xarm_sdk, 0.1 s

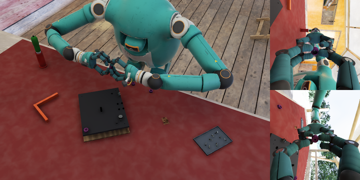R 400 -5 190, 0 100 0, 0 0 100, 23, tips 0 -21 130, 12 19 131, -12 19 131. L 399 -2 190, -2 -100 -1, 0 -1 100, 11, tips 0 16 129, 12 -13 130, -12 -11 130. Base. Camera 1147 494 918, -64 -31 -70, -44 90 1
right.set_servo_cartesian([400.5, -5.3, 189.5, 90.1, 0.1, 180.0])
right.set_gripper_position(153)
right.move_thumb(0.0, -20.7, 129.6)
right.move_index(11.5, 19.4, 131.1)
right.move_middle(-11.5, 19.0, 131.3)
left.set_servo_cartesian([398.8, -1.8, 189.9, 90.7, 0.1, -1.1])
left.set_gripper_position(77)
left.move_thumb(0.0, 16.5, 129.3)
left.move_index(11.5, -12.5, 130.4)
left.move_middle(-11.5, -11.5, 130.1)
base.move(0.0, 0.0, 0.0)

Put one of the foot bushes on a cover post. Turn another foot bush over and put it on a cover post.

right.set_servo_cartesian([399.9, -20.0, 189.5, 90.1, 0.1, 180.0])
right.set_gripper_position(155)
right.move_thumb(0.0, -21.1, 129.6)
right.move_index(11.5, 19.5, 131.1)
right.move_middle(-11.5, 19.2, 131.2)
left.set_servo_cartesian([398.7, -1.9, 189.9, 90.7, 0.1, -1.1])
left.set_gripper_position(0)
left.move_thumb(0.0, 14.6, 128.5)
left.move_index(11.5, -10.0, 129.3)
left.move_middle(-11.5, -10.5, 129.7)
base.move(0.0, 0.1, 0.0)
